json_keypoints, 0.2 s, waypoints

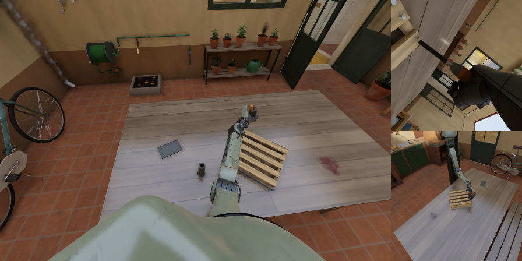R 831 319 204, 91 -42 -3, 42 91 -6, 0, tips 44 76 123, 27 49 78, 7 48 77, -13 45 71. Base. Head 50 50. Camera 80 59 845, 41 49 -77, 76 -64 0
{"arm": {"points": [722.1, 369.9, 208.1, 826.7, 310.4, 204.6, 835.1, 328.5, 203.3], "thumb": [43.7, 75.8, 122.8], "index": [27.2, 49.5, 77.7], "middle": [7.4, 48.5, 77.5], "ring": [-12.9, 45.3, 70.6]}, "base": [0.0, 0.0, 0.000], "head": [0.871, 0.872]}

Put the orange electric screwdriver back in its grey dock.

{"arm": {"points": [721.5, 371.0, 219.2, 825.9, 311.1, 216.5, 834.4, 329.2, 215.4], "thumb": [42.8, 77.7, 121.5], "index": [28.0, 57.2, 71.3], "middle": [7.4, 55.3, 73.1], "ring": [-12.9, 47.1, 67.7]}, "head": [0.868, 0.873]}
